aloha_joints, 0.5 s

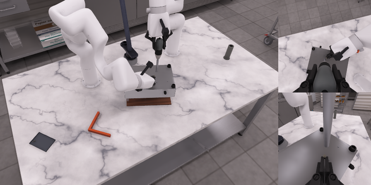R joints 109 -7 -98 133 56 70 -129, 406 -78 206, -28 81 -52, 95 32 -1, 2. L joints 5 -10 42 100 -4 71 34, 400 -41 418, 33 -9 -94, -25 -97 1, 36. Camera 1110 -552 1049, -58 33 -75, 49 87 0
[0.087, -0.183, 0.741, 1.741, -0.065, 1.236, 0.597, 0.41, 1.904, -0.128, -1.707, 2.328, 0.981, 1.214, -2.250, 0.02]

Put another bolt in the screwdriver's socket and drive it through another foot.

[0.087, -0.179, 0.742, 1.735, -0.068, 1.242, 0.599, 0.00, 2.028, -0.285, -1.761, 2.321, 0.902, 1.091, -2.215, 0.00]
